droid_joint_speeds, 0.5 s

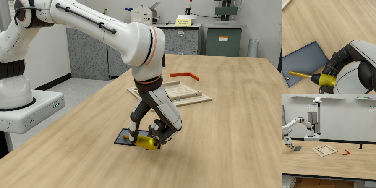R joints 22 50 56 -9 92 -84, 684 -178 815, -46 -4 -89, 73 55 -40, 25, tips 22 44 176, 33 91 178, 9 90 178, -14 61 80, -31 59 73. Torso joints 380. Base. Camera 858 -742 1167, -28 90 -34, 96 29 -1

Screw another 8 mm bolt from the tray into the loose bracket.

[-0.01, -0.14, 0.21, 0.06, -0.17, 0.04, 0.92, 0.000, 0.000, 0.000, 0.000, 0.000, 0.000, 0.000, 0.000, 0.000, 0.000, 0.000, 0.000, 0.000, 0.000, 0.000, 0.000, 0.000, 0.000, 0.000]
